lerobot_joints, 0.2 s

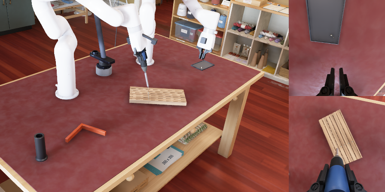R joints 40 -26 9 147 1 41 31, 328 -31 232, 24 19 -95, 31 -94 -11, 35. L joints -34 -3 3 139 14 51 51, 400 495 119, 1 -22 -98, 100 4 0, 10. Camera 1329 -1255 915, -53 68 -51, 76 65 8
{"right_j1.pos": 40.4, "right_j2.pos": -26.0, "right_j3.pos": 8.8, "right_j4.pos": 146.9, "right_j5.pos": 0.8, "right_j6.pos": 41.0, "right_j7.pos": 31.1, "right_grip.pos": 39, "left_j1.pos": -34.4, "left_j2.pos": -3.3, "left_j3.pos": 3.1, "left_j4.pos": 139.3, "left_j5.pos": 14.5, "left_j6.pos": 51.3, "left_j7.pos": 51.2, "left_grip.pos": 11}

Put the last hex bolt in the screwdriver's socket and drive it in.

{"right_j1.pos": 40.4, "right_j2.pos": -26.1, "right_j3.pos": 8.7, "right_j4.pos": 146.8, "right_j5.pos": 0.8, "right_j6.pos": 41.1, "right_j7.pos": 31.1, "right_grip.pos": 1, "left_j1.pos": -36.3, "left_j2.pos": -2.1, "left_j3.pos": 1.3, "left_j4.pos": 142.2, "left_j5.pos": 18.7, "left_j6.pos": 44.4, "left_j7.pos": 63.4, "left_grip.pos": 11}
